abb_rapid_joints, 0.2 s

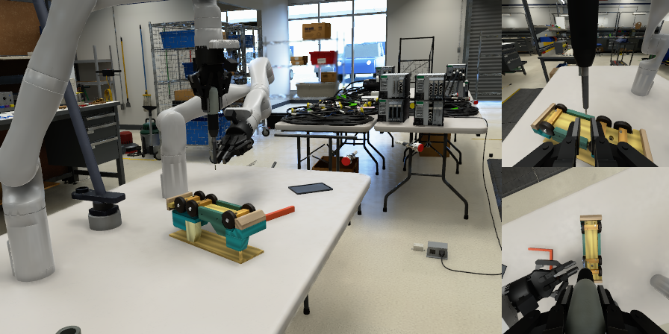R joints 43 25 -2 58 0 97 -67, 410 11 396, -2 0 -100, -38 -93 0, 35. L joints -49 68 -81 123 1 19 82, 409 65 235, 0 -92 -38, -100 0 -1, 14. Camera 989 -1062 509, -39 89 -24, 92 39 -4
T_ROB_R: MoveAbsJ [42.9,25.2,-1.5,57.8,0.1,97.4,-66.5], vmax, fine, tool0;
T_ROB_R: g_MoveTo 34.7;
T_ROB_L: MoveAbsJ [-49.4,68.2,-81.2,123.1,0.9,19.1,82.2], vmax, fine, tool0;
T_ROB_L: g_MoveTo 14.0;

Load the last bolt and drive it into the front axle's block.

T_ROB_R: MoveAbsJ [42.9,25.3,-1.5,57.6,0.2,97.6,-66.4], vmax, fine, tool0;
T_ROB_R: g_MoveTo 25.4;
T_ROB_L: MoveAbsJ [-56.3,68.4,-83.0,121.6,1.5,27.0,83.0], vmax, fine, tool0;
